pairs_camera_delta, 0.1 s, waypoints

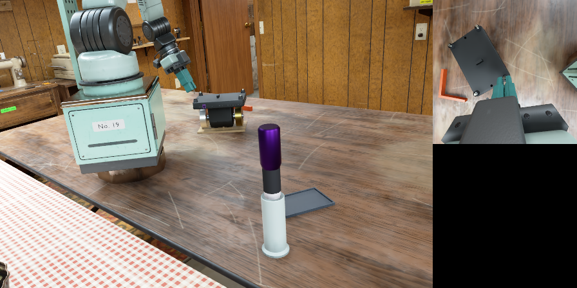R -89 -193 1243, 49 86 14, -47 40 -79, 6. Camera 408, -10 -93 -35

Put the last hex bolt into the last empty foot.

position x=-1 y=+7 z=+5 rotation rx=+0.1 ry=+0.2 rz=+0.2 grip=-6
